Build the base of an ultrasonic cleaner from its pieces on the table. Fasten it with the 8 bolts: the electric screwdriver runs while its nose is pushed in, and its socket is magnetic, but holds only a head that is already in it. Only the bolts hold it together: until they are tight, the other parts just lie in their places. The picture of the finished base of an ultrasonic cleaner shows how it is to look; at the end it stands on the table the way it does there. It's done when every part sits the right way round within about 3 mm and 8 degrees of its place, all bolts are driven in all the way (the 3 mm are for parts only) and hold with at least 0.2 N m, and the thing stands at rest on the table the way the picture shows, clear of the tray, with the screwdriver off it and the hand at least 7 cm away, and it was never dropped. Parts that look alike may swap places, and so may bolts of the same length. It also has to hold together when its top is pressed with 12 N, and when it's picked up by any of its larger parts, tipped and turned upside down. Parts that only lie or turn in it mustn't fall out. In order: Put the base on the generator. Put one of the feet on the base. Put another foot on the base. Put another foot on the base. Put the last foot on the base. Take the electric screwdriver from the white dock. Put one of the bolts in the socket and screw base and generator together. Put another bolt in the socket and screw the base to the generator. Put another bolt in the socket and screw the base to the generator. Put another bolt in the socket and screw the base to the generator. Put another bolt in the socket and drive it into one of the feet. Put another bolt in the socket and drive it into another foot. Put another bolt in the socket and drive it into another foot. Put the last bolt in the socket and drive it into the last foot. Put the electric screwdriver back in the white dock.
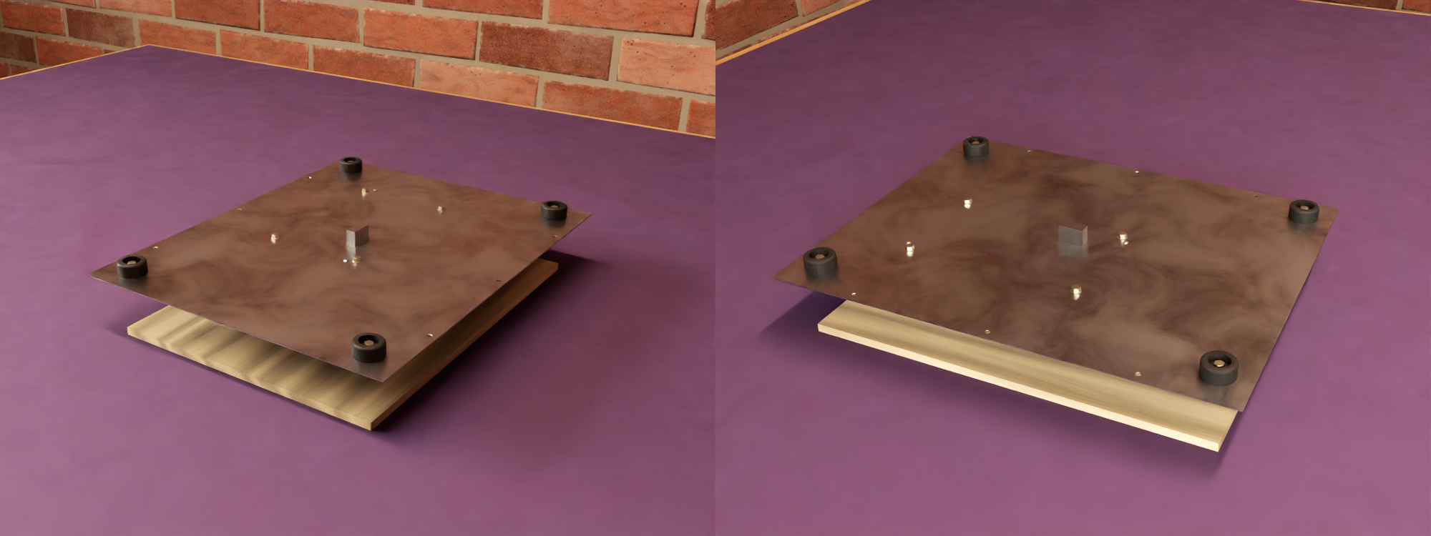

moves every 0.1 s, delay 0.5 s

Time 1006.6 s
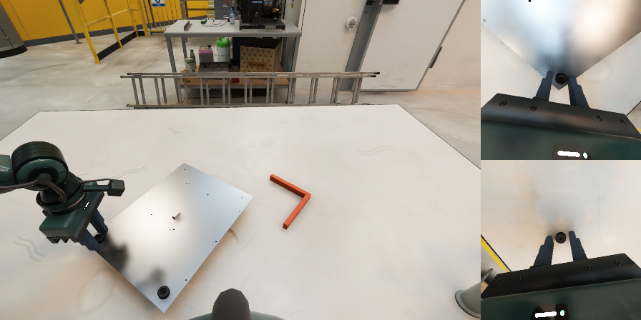C541 R655625296499600497497503600031e630539231 L419613311500600503504503400030e367539262

L500486500
L500478499
L500476500
L500481501
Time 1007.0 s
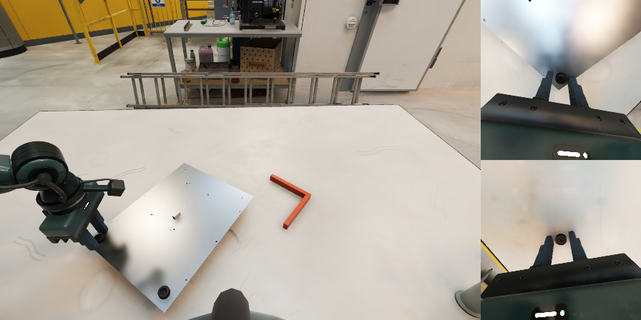C541 R655626296499600497497503600031e630539231 L419613312500600503504503400033e367539262

L500489501
hold
L501499500
hold
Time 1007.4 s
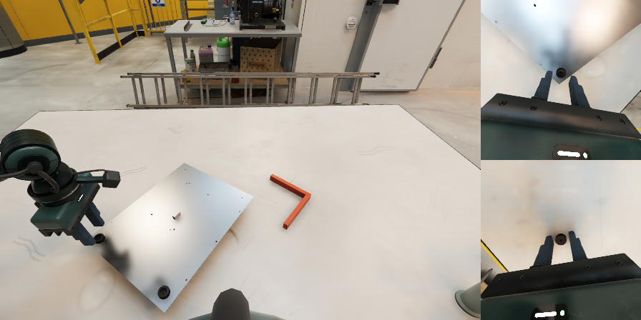C541 R655626296499600497497503600031e630539231 L419605312500600503504503400033e366537261

hold
L500500500
hold
hold
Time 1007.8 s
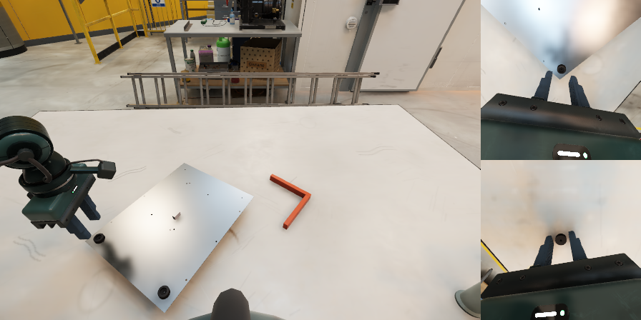C541 R655626296499600497497503600031e630539231 L419602312500600503504503400033e366537260

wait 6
R500502500
R500499500
R500496500
hold
R500498500500500500478
hold
hold
hold
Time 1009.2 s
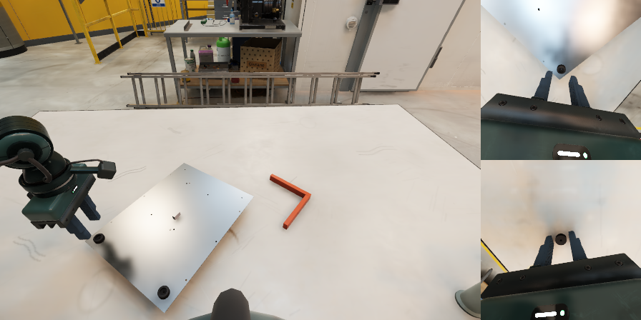C541 R655625296499600497497503600031e630539231 L419602312500600503504503400033e366537260

hold
hold
hold
hold
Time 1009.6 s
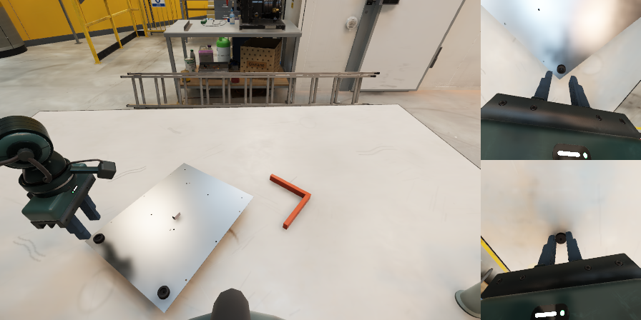C541 R655625296499600497497503600020e630539231 L419602312500600503504503400033e366537260

R500499500
R500493500
R500487501
R498479502
R497474506
R493473514
R488474524
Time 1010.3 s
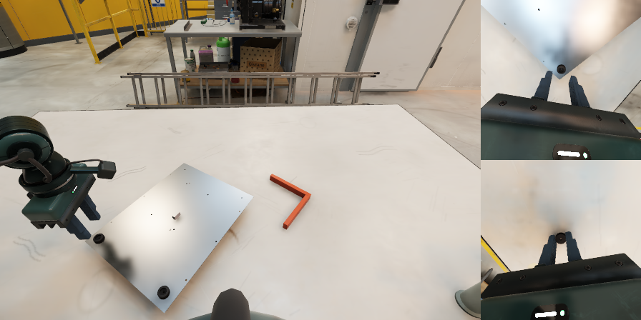C541 R655623296499600497497503600020e630539230 L419602312500600503504503400033e366537260

R483475533
R481476539
R479476542
R478477542
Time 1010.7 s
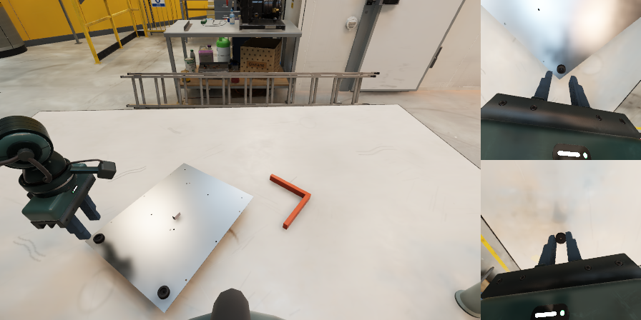C541 R653613299499600498497502600020e630538229 L419602312500600503504503400033e366537260

R477477542
R476478540
R472480533500500501500
R465484525500500502500e494498523
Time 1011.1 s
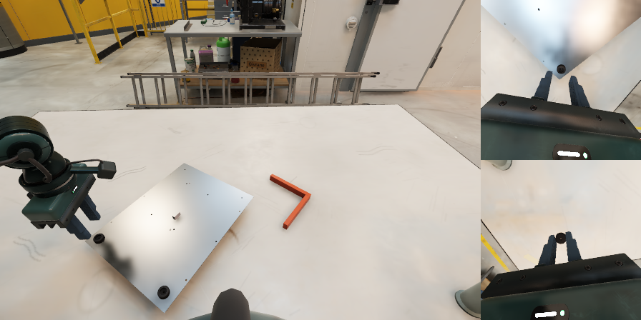C541 R645602315499600497497503600020e630541240 L419602312500600503504503400033e366537260

R457488515500500503500
R451492507500500504500
R448494502500500505500
R447494500500500506500
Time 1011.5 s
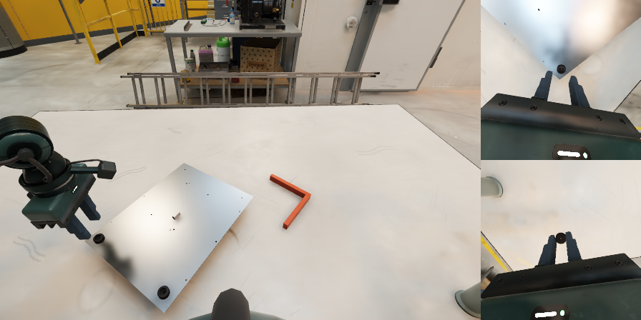C541 R634593331498600497497503600020e627544255 L419602312500600503504503400033e366537260

R447494500500500506500
R447494500500500505500
R447494501499499505500e495499514
R446495501499499506500
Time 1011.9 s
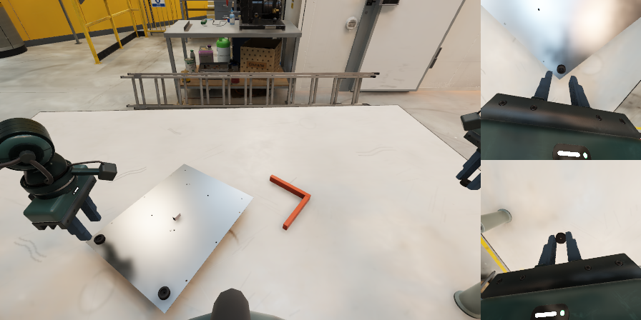C541 R614589335493600497497503600019e626544260 L419603312500600503504503400033e366537260

R446494501500500506500
R446494500500500505500
R447493500500500505500
R446494501500500505500
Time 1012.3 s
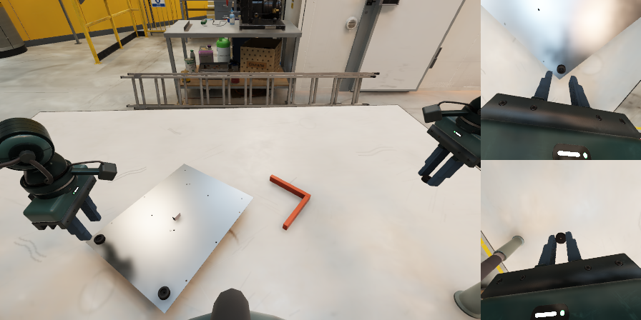C541 R591587335486599497496503600019e624544265 L419603312500600503504503400033e366537260

R446494501500500505500e485499524
R446494501500500505500 L499500500500500499503
R445494501500500505500 L497497503500500495500
R445494500500500506500 L494492506500500488492
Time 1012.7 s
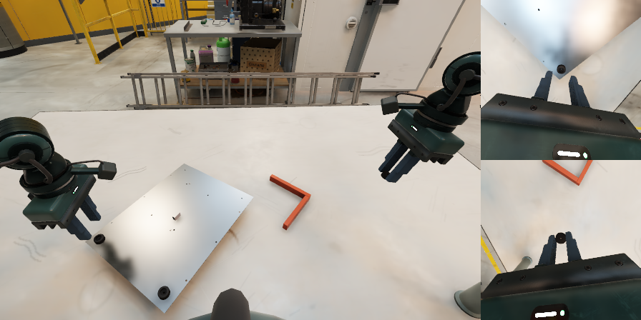C541 R568584336478598496496503600019e620545273 L419603312500600503504503400033e366537260

R446493501500500507500 L490485509501500479500
R447494501500500508500e478500523 L486479512501500472495
R445494500499500512500 L484476514502500469500e494507477
R445493500499500516500e481508515 L485474515502500468500
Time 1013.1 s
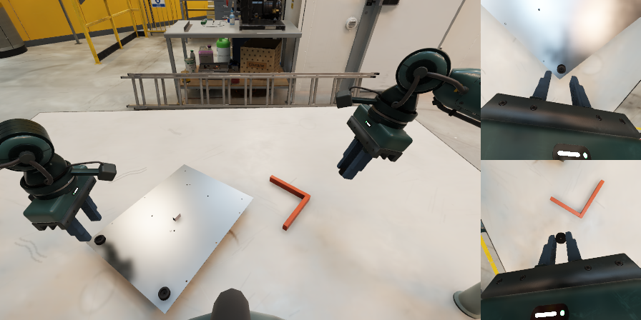C541 R544582336472596496496503600019e612546285 L418603312503600503504503400036e366537259

R445491501500500519500 L490472515502500469500
R444493501499500522500 L495473515501501469500
R443491501499500523500 L501470517501501468500
R444490501499500523500 L506468517502500468500
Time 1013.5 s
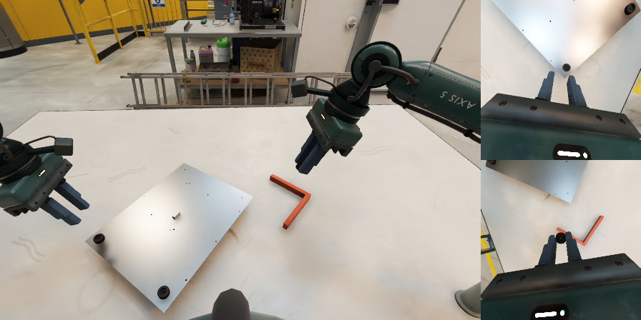C541 R521578336460591495495503600019e603545294 L413593317540592504505502400026e363539248

R444490502500501523500 L511467517502500469500
R444490501500501523500 L515468516501500470500
R444489501499500523500 L519473514501500473500
R445488501499500524500 L522478511501500477500
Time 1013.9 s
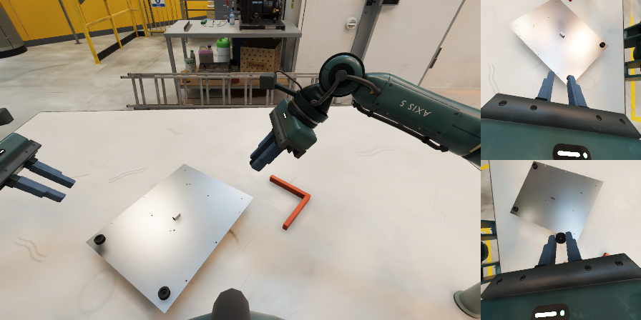C541 R496575336434575494494503600019e594553300 L409582324577563505506502400026e363541250

R446489501500501523500 L525485508500500482500
R447490501500501522500 L526491505500500486500
R451491501500501520500 L522496502500500490500
R456492501500501518500 L517499500500500494500e501500503
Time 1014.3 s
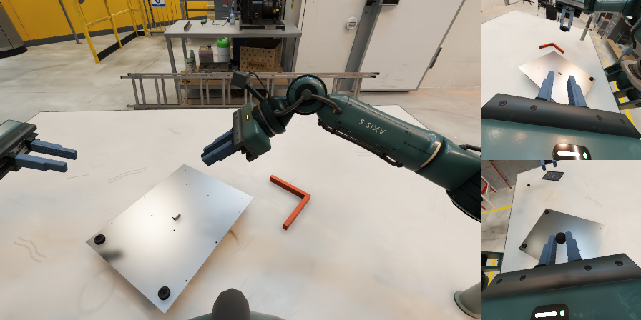C541 R472570336413549493493503600019e583564303 L415569330597525507506501400026e365544256

R462495501500500515500 L510500499500500497500
R467497501500500512500 L503499500
R475498500500501508500
R484499499499501506500
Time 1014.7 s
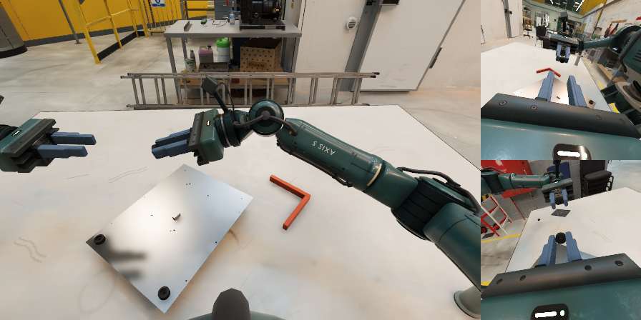C541 R450566336402519493493502600019e566576303 L425564333600503507507500400026e366547260

R493500500
R498500500500500501500
hold
R500500500
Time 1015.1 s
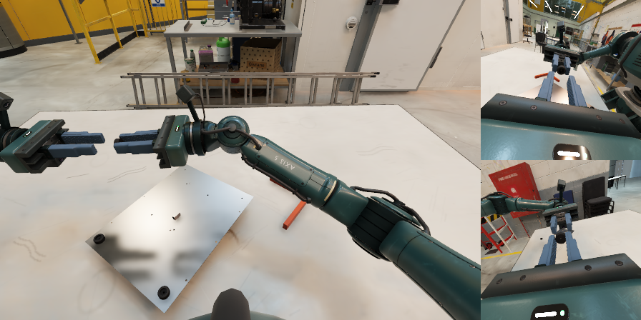C541 R435564336400501493493501600019e552583301 L427564333600500507507500400026e366546260

hold
hold
hold
hold
hold
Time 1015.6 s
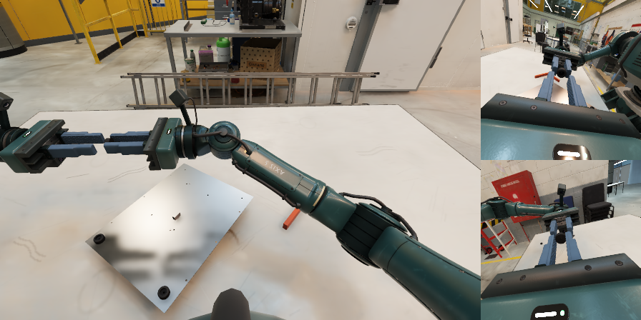C541 R433564336400498493493501600019e549585300 L427564333600500507507500400026e366546260

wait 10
L502500500
L505500500
L508500500
L510500500
L509499500
L506499501
L504500501
hold
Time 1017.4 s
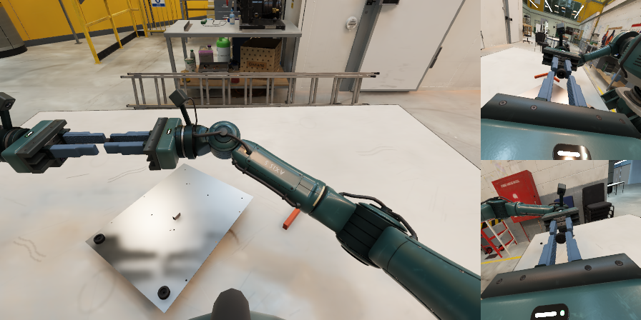C541 R433564336400498493493501600019e549585300 L429564333600500507507500400026e366546261

hold
L500500500500500500483
hold
hold
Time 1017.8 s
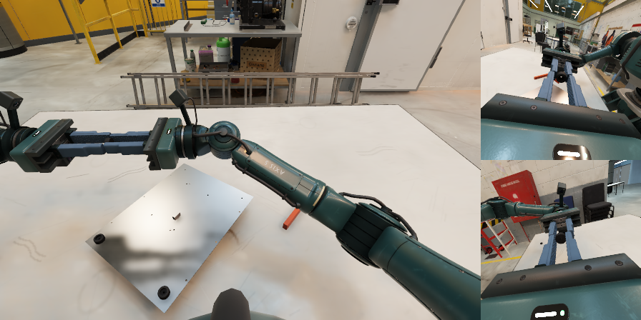C541 R433564336400498493493501600019e549585300 L432563333600501507507500400026e367546261

hold
hold
hold
hold
hold
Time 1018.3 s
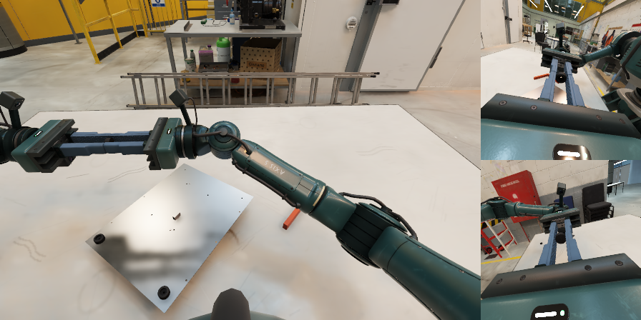C541 R434564337400498493493501600019e549585300 L432563333600501506506500400020e367546261

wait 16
R500500499500500500514
R500500499500500500511
hold
hold
L500500499
hold
hold
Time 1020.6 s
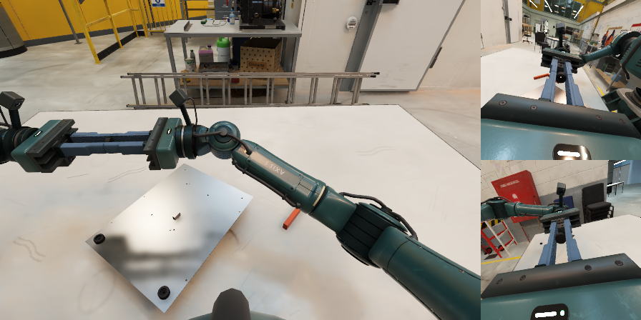C541 R433564336400498493493501600024e549585300 L432563333600501506506500400019e367546261

hold
R500500500500500500504
R503500500 L496500500
R509500501 L490500500
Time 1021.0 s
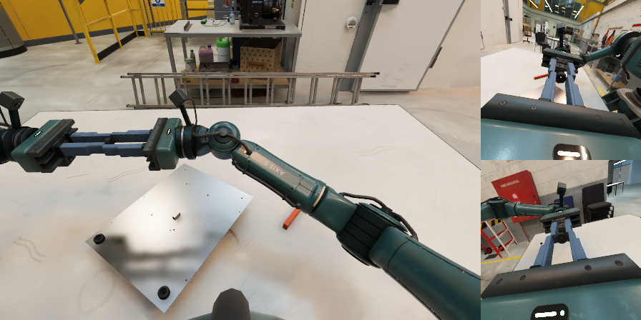C541 R433564336400498493493501600030e549585300 L432563333600501507507500400019e367546261

R517500501 L486500499
R523500501 L485500500
R522500501 L492502502500500503500
R517500501 L502506506500500508500
R514501501500499497500 L512513513500500516500
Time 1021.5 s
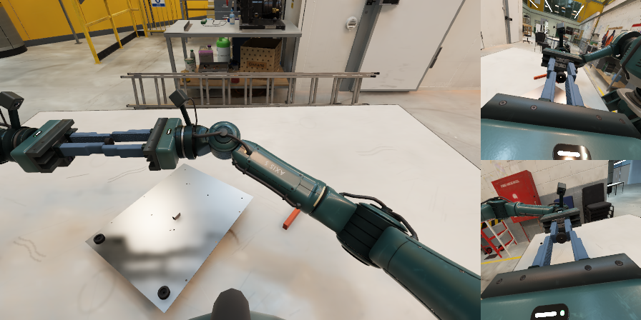C541 R434564336400498493493501600034e551585299 L431563333600500506506500400019e366546261

R514502501500499492500 L518521519499500523500
R523504501501500484500 L521524522499500528500e511484523
R535506501502500476500e539456517 L521525523499499530500
R544507501502500471500 L520525524499499531500e518479529
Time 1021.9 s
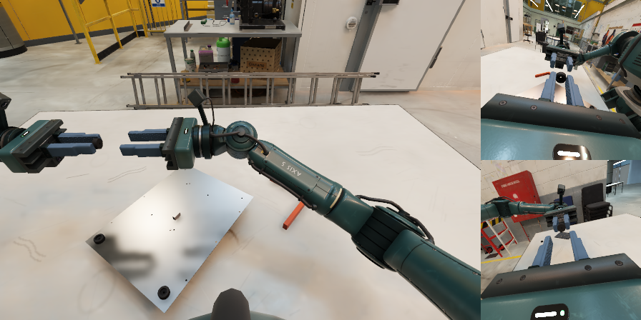C541 R443564337400499494493501600034e558586298 L427564333600504507507500400019e367546261

R548509503501500468500 L519526525499500531500
R550505503501500468500 L518522525500500530500
R552507502501500467500 L518525524499499531500e535475535
R552505502501499467500 L518522524499499531500
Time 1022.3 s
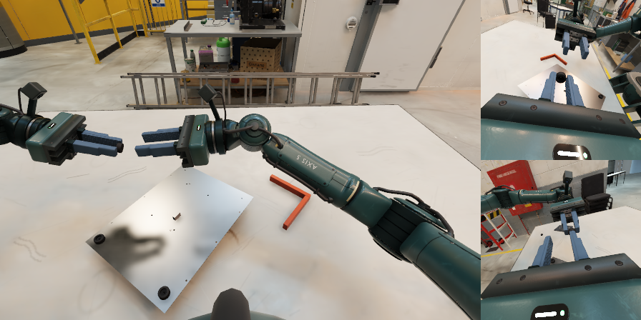C541 R452566337401516493493501600034e570576303 L435574341592538506506501400019e371542270

R553504502501499467500 L517520523499500531500
R552503502501500468500 L516520523499500530500
R552504502501500467500 L517521523499500530500
R552504503501499468500 L515521520499500527500
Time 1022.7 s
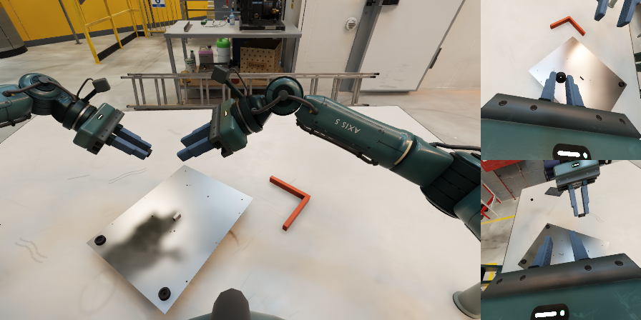C541 R472569338419558494495502600034e582555306 L443585352566575505505502400019e383532285

R550502502501499469500 L512522515499500521500
R540501501501499475500 L507520509500500513500
R526500501500500483500 L503517503
R513500500500500491500 L500511501500500501500e501510502
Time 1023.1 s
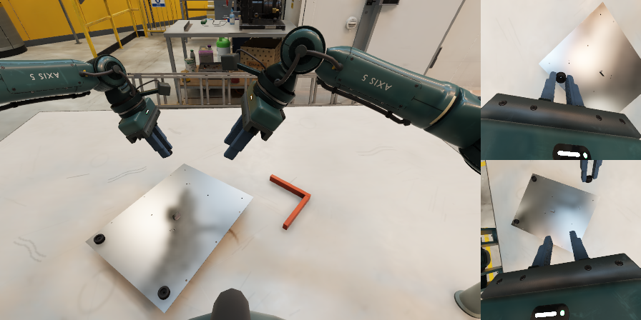C541 R495570339455589496496503600034e584539306 L451593362527596504504503400019e407524300

R504500500500499496500
hold
hold
hold
